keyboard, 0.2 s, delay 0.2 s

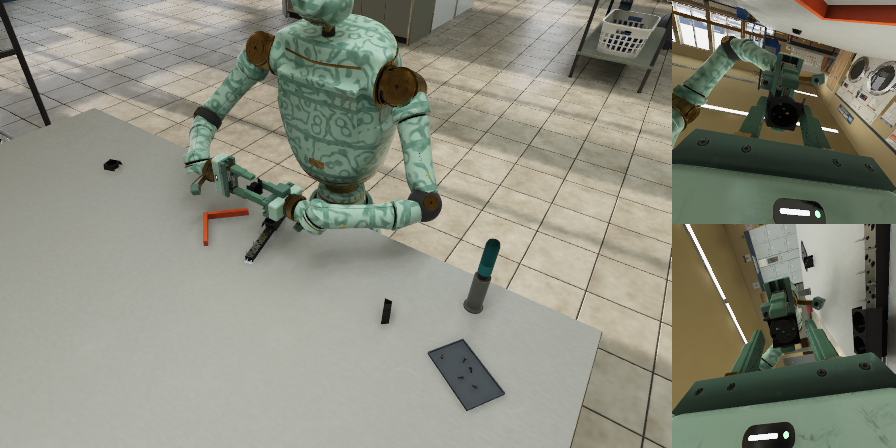R -213 716 1029, 83 0 -56, 0 100 0, 58. L -199 715 1020, -82 0 57, -57 0 -82, 45. Base. Camera 866, 2 63 77, 100 -3 0

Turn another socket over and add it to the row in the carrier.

R> a34 f4 w21 i5 j2 L> d5 f10 s5 k13 e2 l4 x10
